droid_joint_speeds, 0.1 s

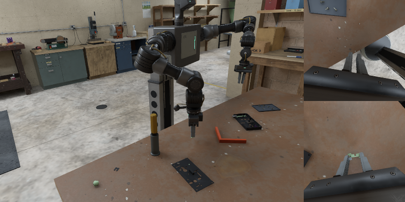R joints 87 66 -113 102 -64 -2 -85, 423 -470 56, -3 7 -100, -50 87 8, 32. L joints 104 37 -122 121 -56 1 -66, 444 225 140, -1 -14 -99, -83 -55 9, 13. Torso joints 737. Base. Camera 839 -1295 624, -59 71 -39, 78 62 -5

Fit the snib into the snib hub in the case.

[-0.08, -0.01, 0.18, 0.09, 0.37, 0.59, -0.44, 0.76, -0.15, 0.24, 0.08, -0.09, 0.42, 0.11, 1.26, 0.88, -0.003, 0.000, 0.000, 0.00]
